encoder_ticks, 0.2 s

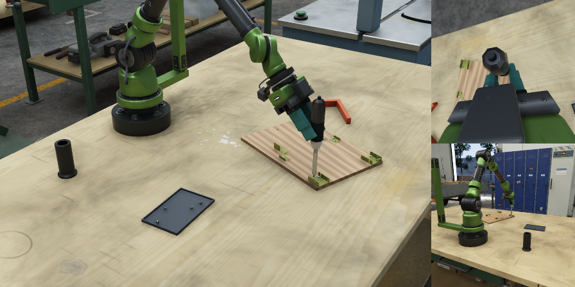R joints -7 25 -10 105 20 13 -21, 553 -9 901, 64 0 -77, -5 -100 -4, 28. Camera 1064 -1059 1503, -53 70 -48, 80 59 -2
1970,2336,1936,3240,2272,2192,1807,28

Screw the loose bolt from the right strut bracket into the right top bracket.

1753,2392,1702,3205,2233,2218,2002,0
